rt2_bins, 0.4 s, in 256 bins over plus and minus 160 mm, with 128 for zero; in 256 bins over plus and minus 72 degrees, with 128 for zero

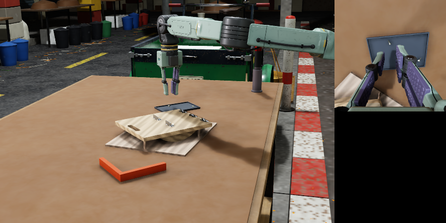R 847 -128 72, 0 1 -100, -79 -61 0, 21. Base. Camera 386 1511 483, 27 -92 -28, -96 -27 -2

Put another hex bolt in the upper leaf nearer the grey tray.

0 128 127 104 128 128 128 209 128 128 128
